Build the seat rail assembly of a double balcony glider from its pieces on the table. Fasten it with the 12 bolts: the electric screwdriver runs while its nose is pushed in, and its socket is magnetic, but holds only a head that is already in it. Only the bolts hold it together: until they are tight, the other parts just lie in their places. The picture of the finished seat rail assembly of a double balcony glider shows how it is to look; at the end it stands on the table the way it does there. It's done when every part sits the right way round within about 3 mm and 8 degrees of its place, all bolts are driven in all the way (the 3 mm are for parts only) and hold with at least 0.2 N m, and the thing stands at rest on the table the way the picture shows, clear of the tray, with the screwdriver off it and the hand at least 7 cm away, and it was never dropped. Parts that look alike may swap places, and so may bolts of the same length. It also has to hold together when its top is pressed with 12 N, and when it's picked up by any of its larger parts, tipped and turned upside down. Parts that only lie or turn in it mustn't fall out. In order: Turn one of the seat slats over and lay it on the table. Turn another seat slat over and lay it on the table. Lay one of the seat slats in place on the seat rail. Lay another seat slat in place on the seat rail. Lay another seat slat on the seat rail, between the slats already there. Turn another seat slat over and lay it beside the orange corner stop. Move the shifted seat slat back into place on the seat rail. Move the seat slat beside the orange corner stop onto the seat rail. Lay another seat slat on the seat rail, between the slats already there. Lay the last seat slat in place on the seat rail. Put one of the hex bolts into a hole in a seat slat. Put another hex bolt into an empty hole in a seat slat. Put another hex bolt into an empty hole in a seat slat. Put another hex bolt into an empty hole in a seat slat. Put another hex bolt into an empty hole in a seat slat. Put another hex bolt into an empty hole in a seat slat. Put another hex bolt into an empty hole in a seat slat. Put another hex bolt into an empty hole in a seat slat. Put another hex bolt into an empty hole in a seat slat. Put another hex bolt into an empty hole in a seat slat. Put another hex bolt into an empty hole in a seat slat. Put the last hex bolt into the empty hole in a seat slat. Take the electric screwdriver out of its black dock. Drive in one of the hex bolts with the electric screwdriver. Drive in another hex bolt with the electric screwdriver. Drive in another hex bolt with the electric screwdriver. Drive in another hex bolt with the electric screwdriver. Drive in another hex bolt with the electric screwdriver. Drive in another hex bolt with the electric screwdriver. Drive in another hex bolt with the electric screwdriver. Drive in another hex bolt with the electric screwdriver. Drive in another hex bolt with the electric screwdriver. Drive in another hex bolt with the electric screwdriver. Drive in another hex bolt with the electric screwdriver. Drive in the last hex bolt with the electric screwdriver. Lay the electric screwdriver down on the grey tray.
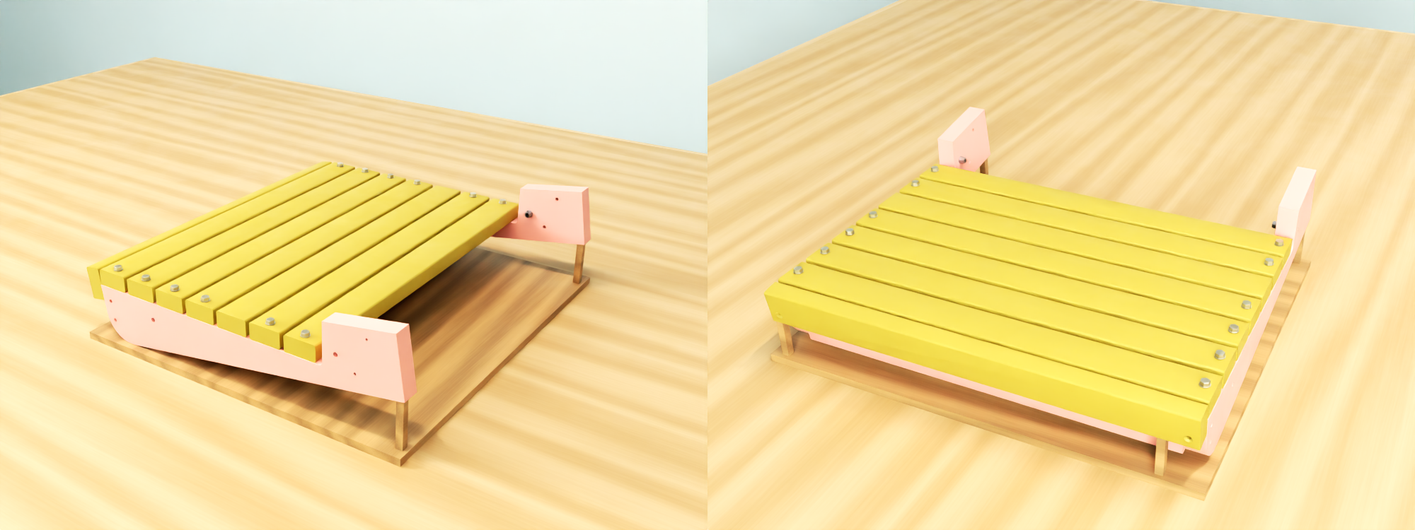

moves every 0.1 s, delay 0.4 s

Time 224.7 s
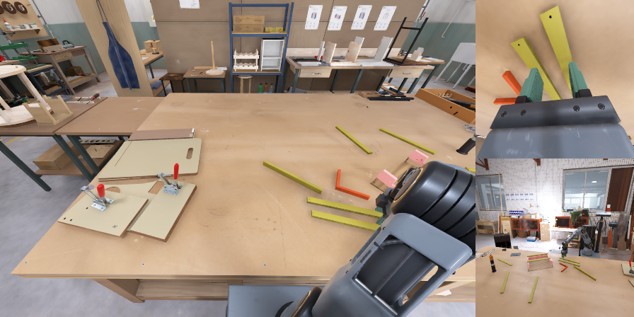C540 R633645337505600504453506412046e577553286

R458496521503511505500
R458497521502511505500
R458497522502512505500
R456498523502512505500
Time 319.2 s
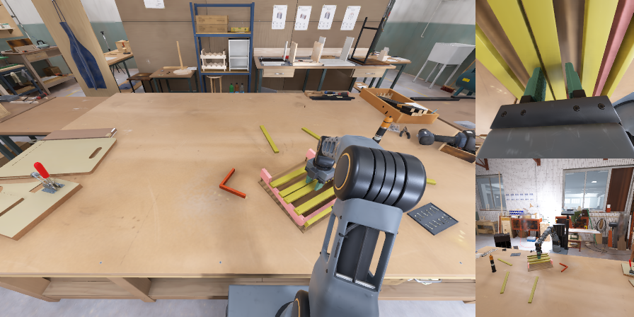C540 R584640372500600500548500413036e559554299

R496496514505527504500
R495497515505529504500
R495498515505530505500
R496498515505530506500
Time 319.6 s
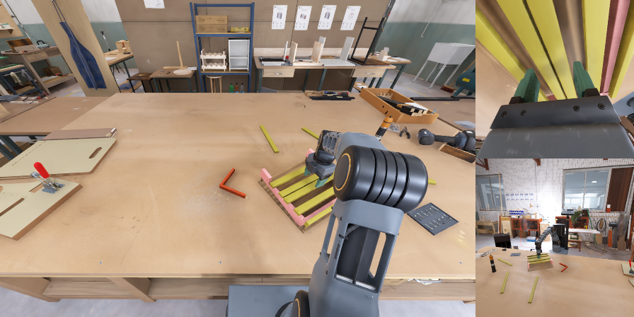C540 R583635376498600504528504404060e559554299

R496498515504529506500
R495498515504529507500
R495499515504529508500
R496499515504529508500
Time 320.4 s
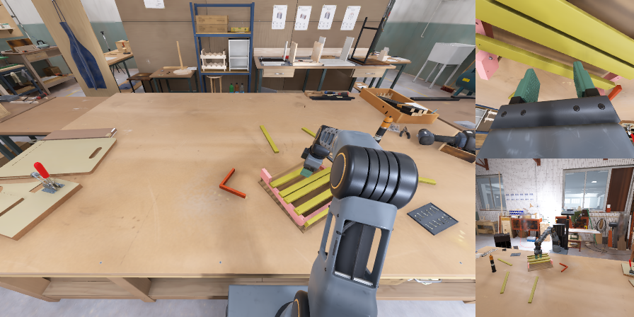C540 R580633388493598520446513417060e559555302

R495500516503528511500
R495500516503528511500
R495500516502528512500
R496500516502528513500
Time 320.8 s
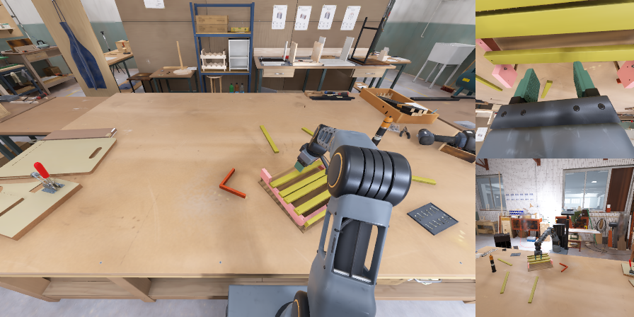C540 R578633396490595530412505453060e559557305

R496500516502528514500
R495500516502528515500
R494500516502527515500
R495500516502527515500
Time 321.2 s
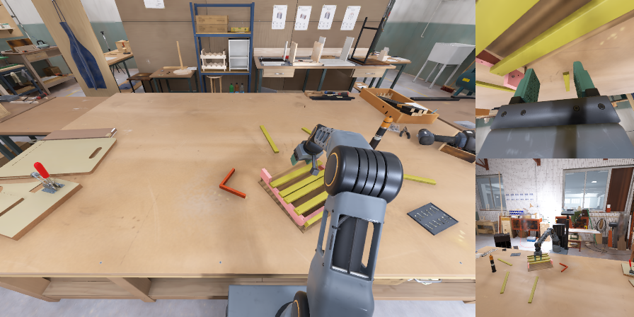C540 R576633402488592537401492488060e559559307

R495500516501527515500
R496500516501527516500
R496500516501526517500
R496501515501526517500
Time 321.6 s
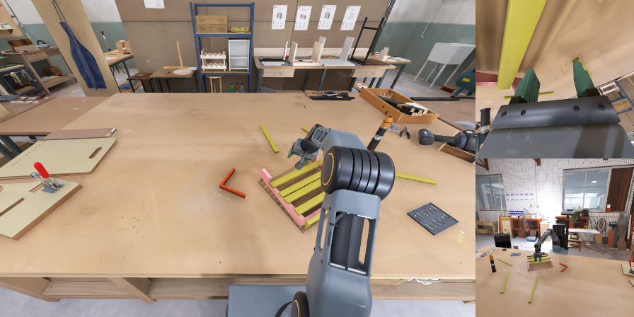C540 R573633410486588546411468533060e559562310

R495501516501526518500
R495501516501525518500
R496501516501525519500
R495500515501524519500
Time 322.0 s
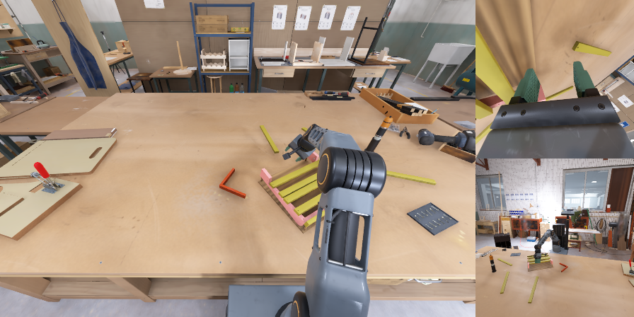C540 R571634417485584553442449563060e559565313

R495501516501524519500
R495501516501524520500
R495501516500523520500
R496500515500523520500
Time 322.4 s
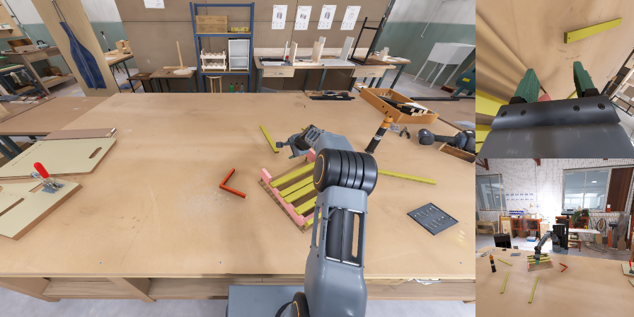C540 R570634423484579559480439576060e559567315

R496501514500522520500
R495501514501522521500
R495502515501522521500
R495502516500521521500
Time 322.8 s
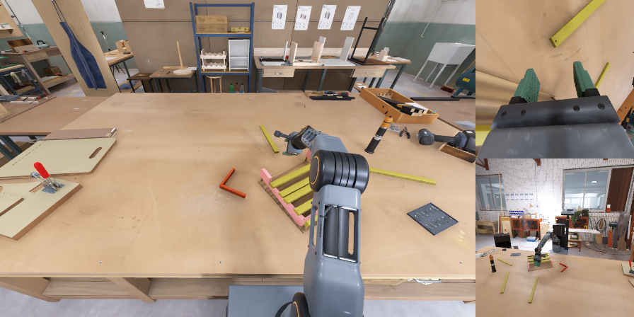C540 R567635430484574565526439575060e558571319

R496502516500521522500
R496502516501520523500
R496503515501520523500
R495505515500518520500
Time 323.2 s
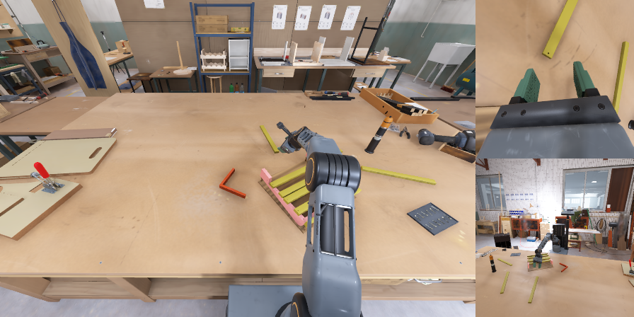C540 R565635437485568572570456556060e557576323

R495505516500515517500
R496505514500510512500
R497504510500506507500
R498502506501503503500
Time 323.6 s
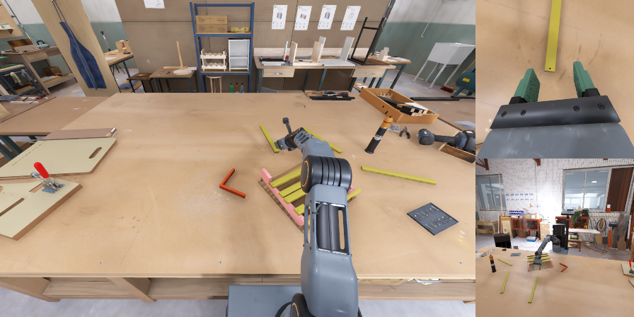C540 R563637444486563577594485530060e557581326

R500501503501501501500
hold
hold
hold
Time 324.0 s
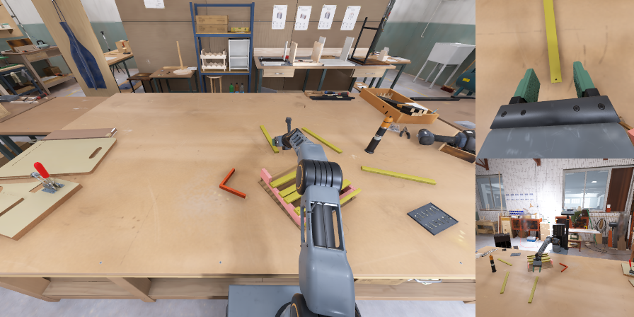C540 R562639449486561578598499518060e556586329

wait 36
R499501500499500500500
R499504500498500500500
R499509500497500500486
R499516500495499499500
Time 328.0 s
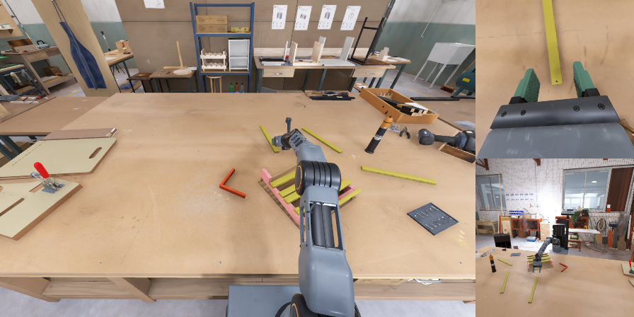C540 R562639450487560579599500517060e556587329

R498521500493499498500
R498524502493500499500
R498521503494500499500
R498517504
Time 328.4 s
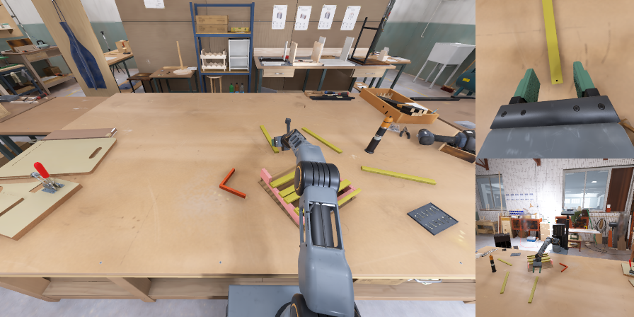C540 R561641450487562577599500517060e556588330

R499512504
R500507503499500500500
R500503502
hold
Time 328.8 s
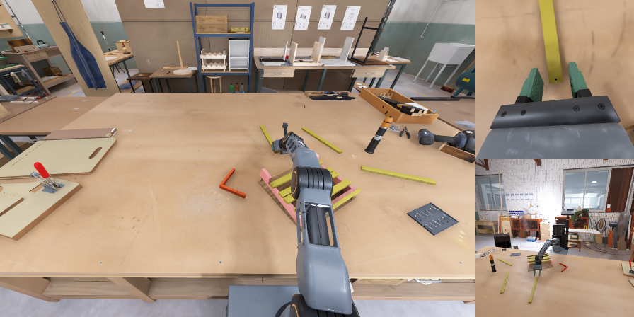C540 R560651451488570570598500517046e556599334

hold
hold
hold
hold
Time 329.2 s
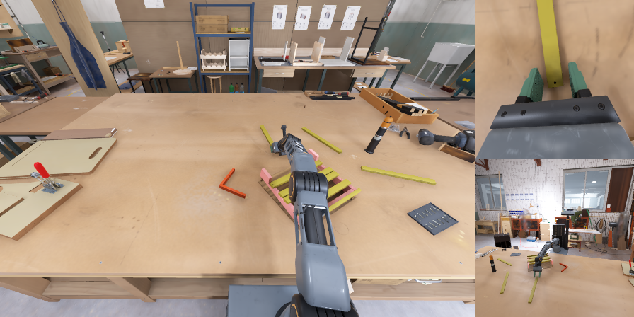C540 R560654452488571569598500517046e556602335

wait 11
R500500500500500500496
hold
hold
hold
hold
R500500500500500500496
hold
R500500500500500500496
hold
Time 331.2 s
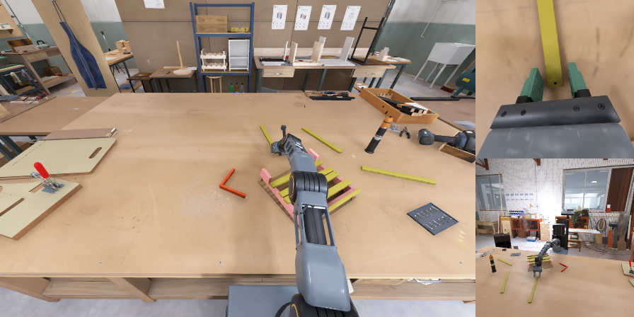C540 R560654452488571570598500517042e556602335

R500500500500500500496
hold
R500500499500500500496
hold
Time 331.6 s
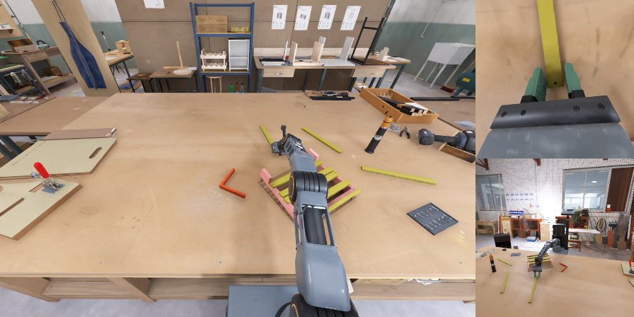C540 R560654452488571570598500517034e556602335

R500500500500500500496
hold
hold
hold
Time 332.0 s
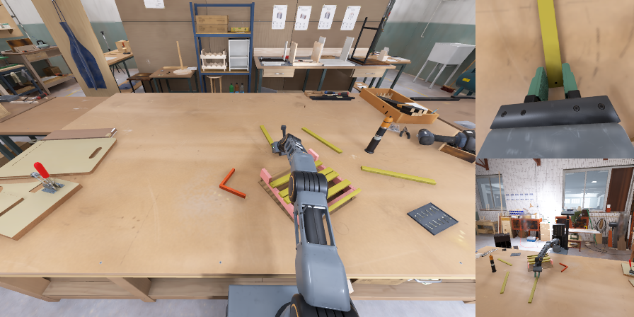C540 R560654452488571570598500517026e556602335

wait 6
R500499500
R501496499
R501489498
R501481496501500500500
R501473493
R501464490502500500500
R501456488
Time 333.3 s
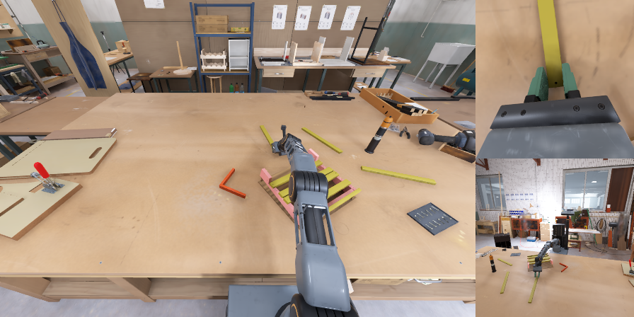C540 R560653451488571569598500518026e556601334

R502452487501500501500
R503452487501500501500
R504453487502500500500
R504451486502500500500
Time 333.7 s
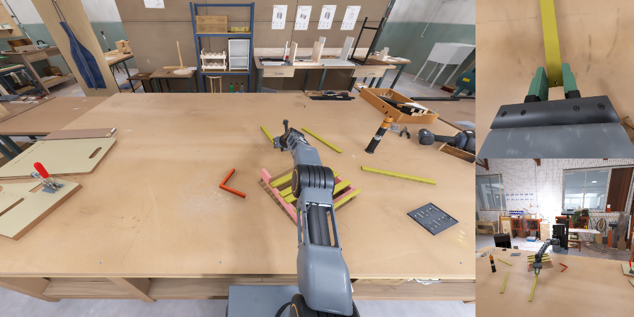C540 R561640448488569571598500517026e555587329

R504450486
R503450485501500500500
R502450485502500500500
R503450483502500500500
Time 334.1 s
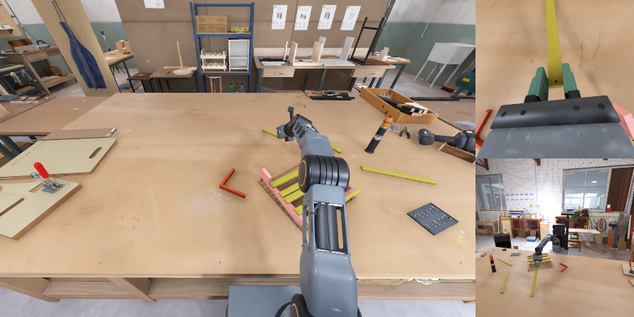C540 R562622443487568572598500517026e556577324

R503451483502500500500
R502453483
R501454482501499500500
R499457478500498499500
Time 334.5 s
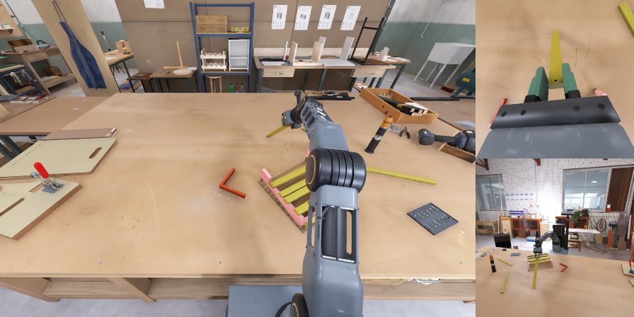C540 R563597436487567574599500517026e555565314

R496460473498497498500
R494464468496495496500
R493468465494493494500
R490473462492491493500
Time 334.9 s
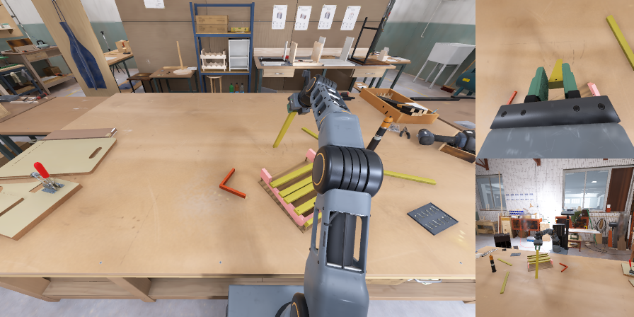C540 R564579429487565574598499518026e555560309

R487477459490490492500
R486480457489489491500
R485483456489487490500
R483487454488486489500
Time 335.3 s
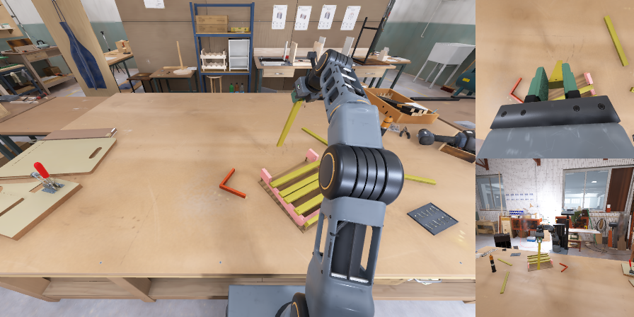C540 R561562413485572568596494527026e553553300

R481490452486486488500
R481494452486485487500
R481497454485485486500
R480501454484484486500
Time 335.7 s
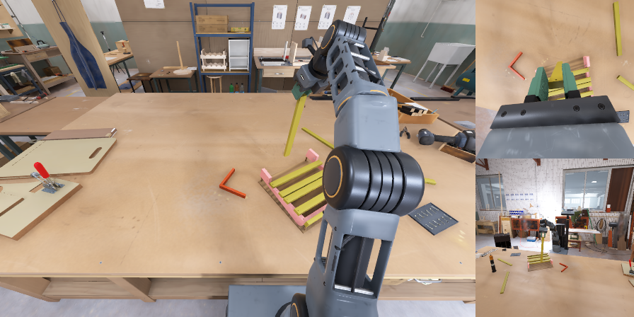C540 R555553394486583553589487544026e550548291

R479505454484484486500
R479510455484484485500
R480515459484484484500
R480521465484484484500
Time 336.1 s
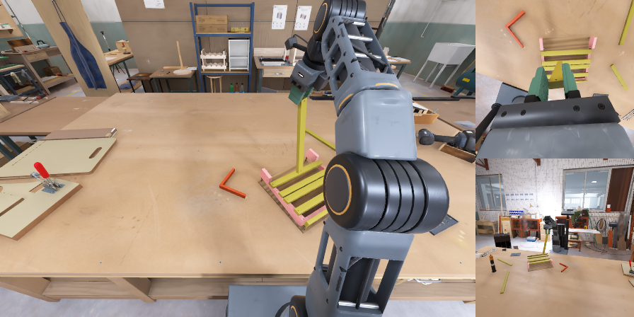C540 R547551374494595532574482565026e546545283

R481526470484485485500
R483531476485487486500
R485534483487489487500
R486536491490491489500
